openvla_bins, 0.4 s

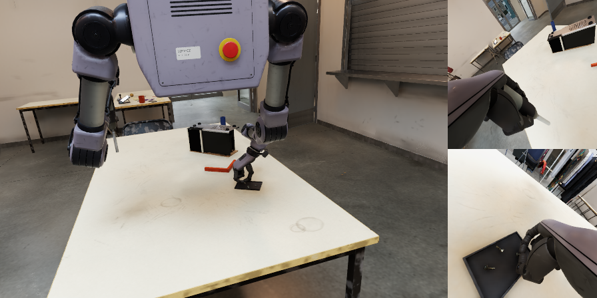R 91 157 1313, 11 95 31, -98 15 -12, 0, tips 16 40 108, 21 52 109, 5 44 65, -12 42 58, -27 39 53. L -453 -122 1141, 8 94 32, 20 30 -93, 25, tips 16 -20 124, 22 -62 125, 5 -59 125, -12 -43 56, -28 -40 51. Base. Camera 591, -7 -94 -33

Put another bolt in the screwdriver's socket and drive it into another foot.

128 128 128 128 128 128 0 127 127 128 128 128 128 128 128 128 128 128 128 128 128 128 128 128 128 128 128 128 27 127 128 128 128 128 128 128 128 128 128 128 128 128 128 128 128 128 128
